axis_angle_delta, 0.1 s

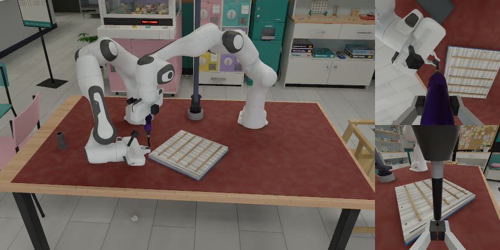R 537 -210 109, -42 89 -16, 90 43 0, 2. L 533 -197 278, -2 -4 -100, -90 43 0, 35. Camera 1731 66 973, -86 -6 -51, -7 100 0

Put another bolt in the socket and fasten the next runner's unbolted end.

right position: 0.0 0.0 0.1; rotation: 0.82 0.31 -0.48 0.1; gripper: 0.0
left position: -0.2 -0.1 0.0; rotation: 0.05 0.00 1.00 8.8; gripper: 2.6
